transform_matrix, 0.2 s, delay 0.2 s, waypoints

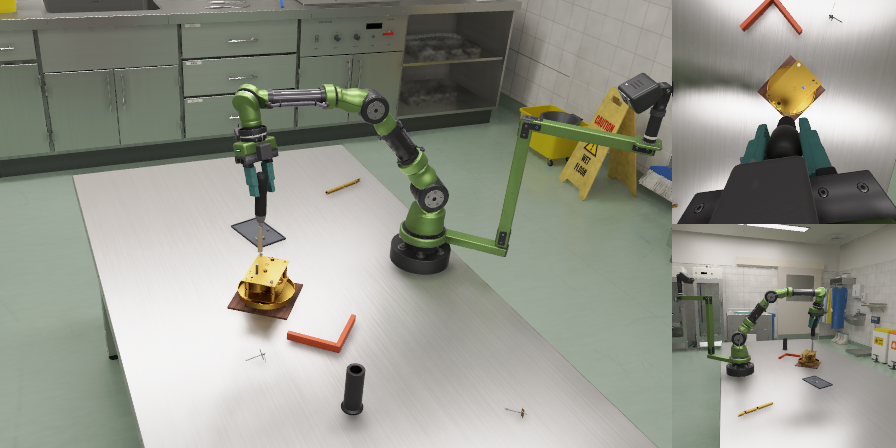R 322 -345 283, 14 26 -96, 89 -46 0, 36. Camera 1715 333 1079, -82 -28 -50, -36 93 7
matrix: 0.440 0.887 0.139 0.322 0.849 -0.462 0.259 -0.345 0.293 0.004 -0.956 0.283; gripper: 0.036

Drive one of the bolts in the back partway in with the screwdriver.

matrix: 0.442 0.886 0.141 0.317 0.849 -0.463 0.254 -0.345 0.290 0.008 -0.957 0.283; gripper: 0.000
